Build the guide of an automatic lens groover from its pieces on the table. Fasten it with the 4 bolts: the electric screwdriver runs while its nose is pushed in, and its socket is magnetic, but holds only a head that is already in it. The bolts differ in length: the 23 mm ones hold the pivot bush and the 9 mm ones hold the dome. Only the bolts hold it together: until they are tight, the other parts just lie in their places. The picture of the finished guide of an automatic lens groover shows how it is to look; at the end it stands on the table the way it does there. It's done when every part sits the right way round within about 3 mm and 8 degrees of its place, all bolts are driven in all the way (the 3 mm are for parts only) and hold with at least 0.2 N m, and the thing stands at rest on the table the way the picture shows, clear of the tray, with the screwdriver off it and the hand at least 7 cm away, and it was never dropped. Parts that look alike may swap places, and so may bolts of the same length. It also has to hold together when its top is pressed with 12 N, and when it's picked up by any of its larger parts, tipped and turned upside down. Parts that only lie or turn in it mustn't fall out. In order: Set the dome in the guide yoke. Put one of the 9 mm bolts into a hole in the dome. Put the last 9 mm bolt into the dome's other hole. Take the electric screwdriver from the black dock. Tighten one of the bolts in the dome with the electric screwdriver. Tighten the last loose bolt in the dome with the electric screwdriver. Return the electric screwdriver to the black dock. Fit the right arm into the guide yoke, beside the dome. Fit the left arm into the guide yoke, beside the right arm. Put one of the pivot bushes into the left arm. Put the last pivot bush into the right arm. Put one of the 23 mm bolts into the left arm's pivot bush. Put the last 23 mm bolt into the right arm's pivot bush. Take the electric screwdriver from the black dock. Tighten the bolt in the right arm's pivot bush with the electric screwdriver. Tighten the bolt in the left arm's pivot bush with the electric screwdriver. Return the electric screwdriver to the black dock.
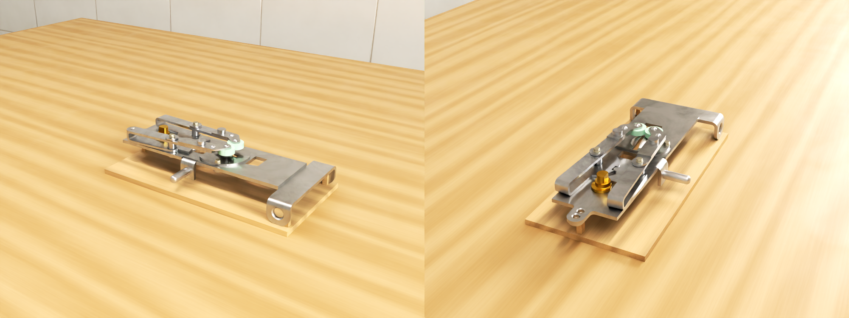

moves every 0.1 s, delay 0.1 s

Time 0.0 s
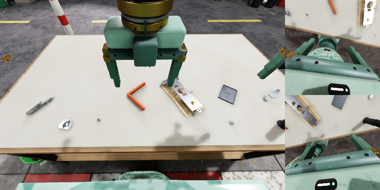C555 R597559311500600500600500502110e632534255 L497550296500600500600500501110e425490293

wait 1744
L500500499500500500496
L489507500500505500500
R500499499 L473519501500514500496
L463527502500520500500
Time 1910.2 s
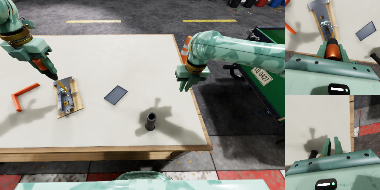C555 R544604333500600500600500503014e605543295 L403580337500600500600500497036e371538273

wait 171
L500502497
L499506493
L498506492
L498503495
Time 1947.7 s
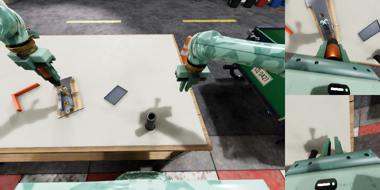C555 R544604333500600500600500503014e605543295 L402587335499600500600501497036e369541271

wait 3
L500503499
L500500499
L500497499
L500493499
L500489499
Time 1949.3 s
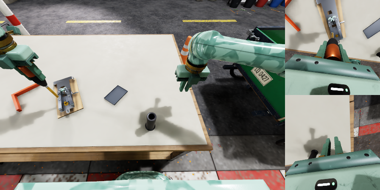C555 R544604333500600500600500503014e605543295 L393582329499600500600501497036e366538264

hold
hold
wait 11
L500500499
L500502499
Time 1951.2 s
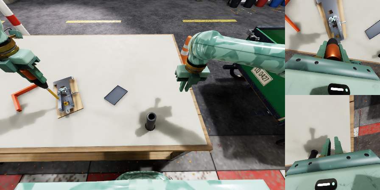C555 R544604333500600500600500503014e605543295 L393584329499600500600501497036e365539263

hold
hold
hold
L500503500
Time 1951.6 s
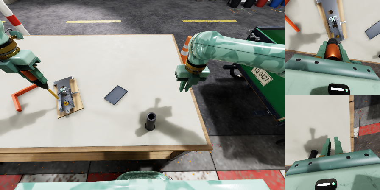C555 R544604333500600500600500503014e605543295 L393585329499600500600501497036e365539263

L500504500
hold
hold
hold
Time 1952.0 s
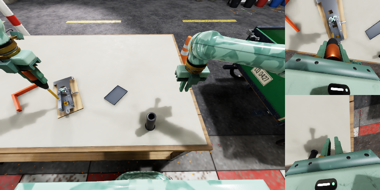C555 R544604333500600500600500503014e605543295 L393585329499600500600501497036e365540263

L500504499
hold
hold
hold
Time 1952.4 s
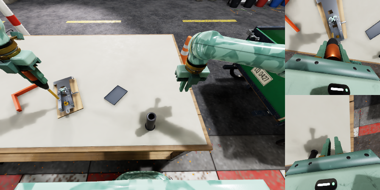C555 R544604333500600500600500503014e605543295 L393586329499600500600501497036e365540263

hold
L500504499
hold
hold
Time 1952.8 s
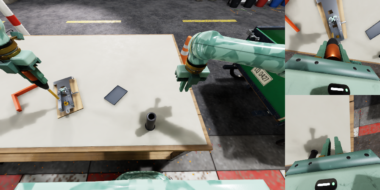C555 R544604333500600500600500503014e605543295 L393586329499600500600501497036e365540263

hold
L500504500
hold
L500504499
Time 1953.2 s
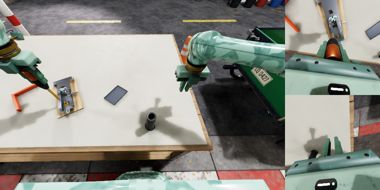C555 R544604333500600500600500503014e605543295 L393586329499600500600501497036e365540263

L500504499
hold
hold
hold
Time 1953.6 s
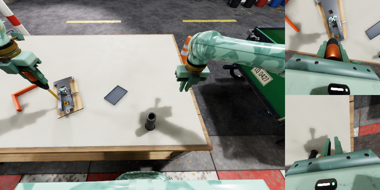C555 R544604333500600500600500503014e605543295 L393586329499600500600501497036e365540263

L500504499
hold
hold
hold
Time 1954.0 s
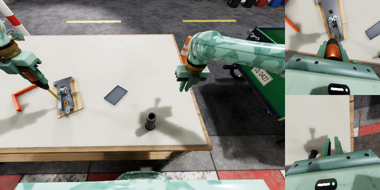C555 R544604333500600500600500503014e605543295 L393586329499600501600501497036e365540263

L500504500
hold
hold
L500504499
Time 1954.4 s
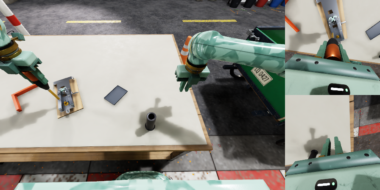C555 R544604333500600500600500503014e605543295 L393586329499600500600501497036e365540263

hold
hold
hold
hold
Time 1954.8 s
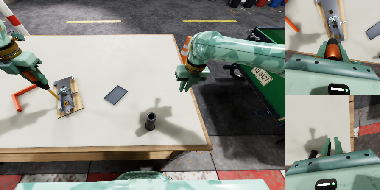C555 R544604333500600500600500503014e605543295 L393586329499600500600501497036e365540263

hold
L500504499
hold
hold
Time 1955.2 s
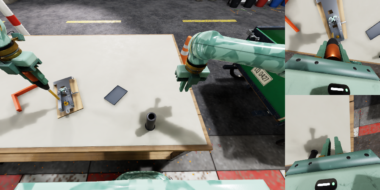C555 R544604333500600500600500503014e605543295 L393587329499600500600501497036e365540263

hold
hold
L500504499
hold
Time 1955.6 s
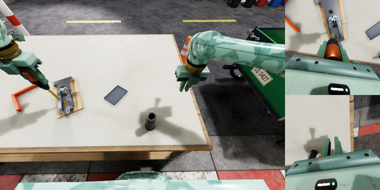C555 R544604333500600500600500503014e605543295 L393587329499600501600501497036e365540263

hold
hold
L500504500
hold
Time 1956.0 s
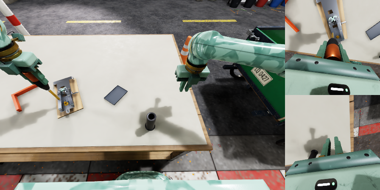C555 R544604333500600500600500503014e605543295 L393587329499600501600501497036e365540263

hold
hold
L500504499
hold
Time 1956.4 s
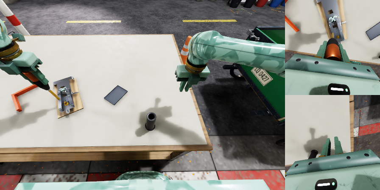C555 R544604333500600500600500503014e605543295 L393587329499600500600501497036e365540263

hold
hold
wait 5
Le500509500
hold
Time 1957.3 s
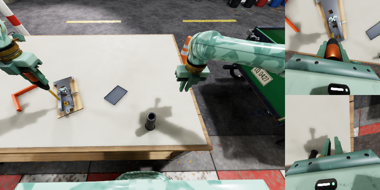C555 R544604333500600500600500503014e605543295 L393587329499600500600501497036e365540263

hold
hold
hold
hold
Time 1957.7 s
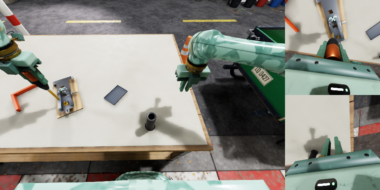C555 R544603333500600500600500503014e605542295 L393586329499600501600501497036e365541263

hold
hold
hold
hold
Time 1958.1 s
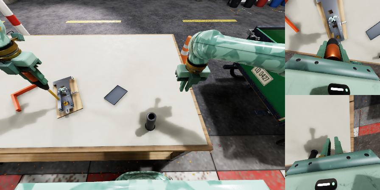C555 R544603333500600500600500503014e605542295 L393586329499600500600501497036e365541263

hold
hold
hold
hold
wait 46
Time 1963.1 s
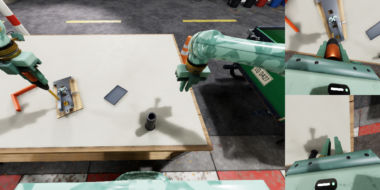C555 R544603333500600500600500503014e605542295 L393586329499600500600501497036e365541263

hold
hold
hold
hold
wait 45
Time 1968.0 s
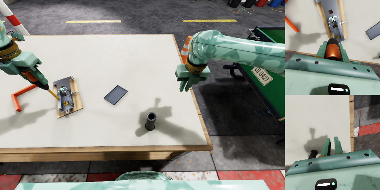C555 R544603333500600500600500503014e605542295 L393586329499600500600501497036e365541263

hold
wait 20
L500503499
L500500499
L500496499
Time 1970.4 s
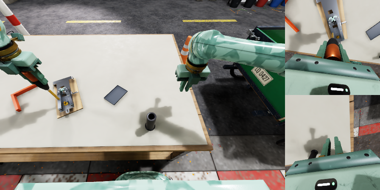C555 R544603333500600500600500503014e605542295 L393586329499600500600501497036e365541263

L501490499
L503483499
L506476497
L514477494500503500500
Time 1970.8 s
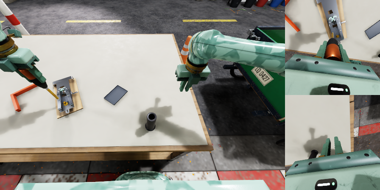C555 R544603333500600499600500503014e605542294 L394582329499600500600501497036e366540263

L529484490500509500500
L541489487500514500500
L546491487499516499500
L548493488499516499500
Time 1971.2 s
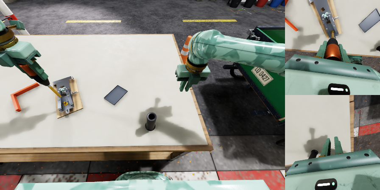C555 R544603333500600500600500503014e605542294 L405575325499600501599501485036e367537265

L548494489500516500500
L549494488500516500500
L549493486499516499500
L549494485499515499500
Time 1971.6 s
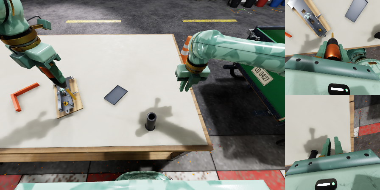C555 R544603333500600500600500503014e605542294 L425573320499600500593501462036e372535274

L548494487500516499500
L547494489500516499500e527499528
L548495489500515499500
L550496488500515499500
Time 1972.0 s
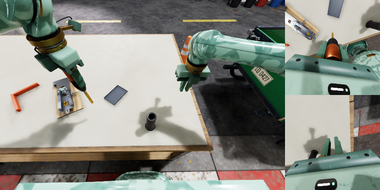C555 R544603333500600500600500503014e605542295 L446571315499600500581500441036e382534286

L550495487500516500500
L549493486500516499500e540495526
L547493485500515499500
L547493486500515499500
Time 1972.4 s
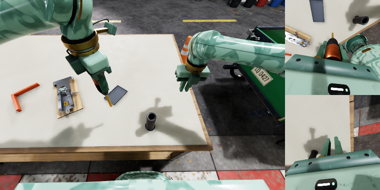C555 R544603333500600500600500503014e605542295 L467569310500600500565500424036e397531298

L549492487500516499500e547496518
L550492487500516499500
L550492487500515499500
L547493488500514499500e549499508
